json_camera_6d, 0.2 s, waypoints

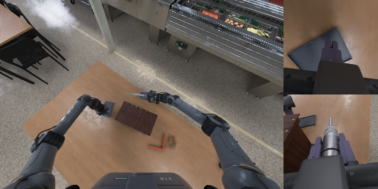R 0 7 844, -91 -11 39, 26 -89 37, 34. L -329 174 892, 10 48 87, -79 57 -23, 2. Base. Head 0 68. Camera 937, 0 -37 -93
{"right": {"position": [0.000, 0.007, 0.844], "rotation": [-0.309, -0.438, -0.844, 0.264, -0.892, 0.366], "gripper": 0.034}, "left": {"position": [-0.329, 0.174, 0.892], "rotation": [0.609, 0.663, -0.436, -0.787, 0.575, -0.226], "gripper": 0.002}, "base": [0.000, 0.000, 0.000], "head": [0.001, 1.186]}

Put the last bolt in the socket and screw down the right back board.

{"right": {"position": [0.000, 0.006, 0.843], "rotation": [-0.306, -0.437, -0.846, 0.264, -0.893, 0.366], "gripper": 0.000}, "left": {"position": [-0.324, 0.159, 0.885], "rotation": [0.687, 0.614, -0.388, -0.718, 0.656, -0.234], "gripper": 0.000}, "base": [0.000, 0.000, 0.000], "head": [0.001, 1.186]}
